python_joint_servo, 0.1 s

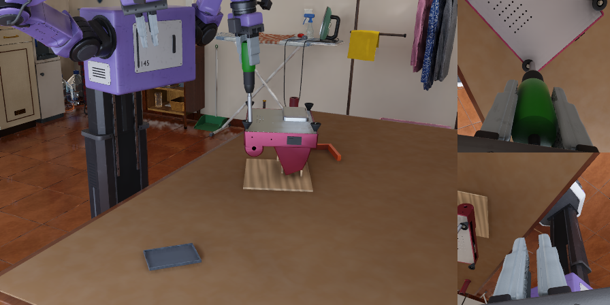R joints 141 63 65 96 4 -136 -59, 428 -296 450, -14 26 -95, -55 -83 -15, 14. L joints 150 -2 44 85 -1 -90 -30, 476 11 379, 6 13 -99, 96 -27 2, 36. Torso joints 763. Base. Camera 1325 -1069 587, -61 72 -33, 76 65 1
right.servo_j([2.455, 1.104, 1.139, 1.675, 0.063, -2.381, -1.027])
right.gripper.move(0.014)
left.servo_j([2.626, -0.033, 0.765, 1.485, -0.015, -1.572, -0.529])
left.gripper.move(0.036)
torso.move(0.763)
base.move(0.000, 0.000, 0.000)

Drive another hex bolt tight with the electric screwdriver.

right.servo_j([2.454, 1.103, 1.139, 1.674, 0.063, -2.381, -1.028])
left.servo_j([2.611, -0.037, 0.764, 1.478, 0.001, -1.592, -0.531])
left.gripper.move(0.028)
base.move(0.000, 0.000, 0.001)
